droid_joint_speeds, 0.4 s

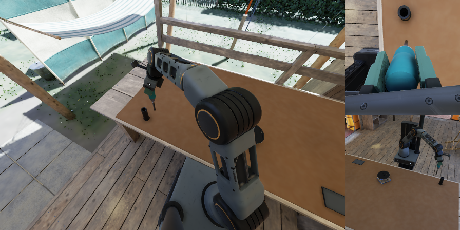R joints -54 31 73 17 63 128, 359 491 312, -7 34 -94, 98 18 -1, 37. Torso joints 480. Base. Head 25 56. Camera 5 197 736, 51 24 -83, 42 -91 0

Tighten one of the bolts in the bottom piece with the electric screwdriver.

[0.30, -0.57, 0.88, 0.03, -0.35, 0.07, 0.71, 0.000, 0.000, 0.000, 0.000, 0.00, 0.00]
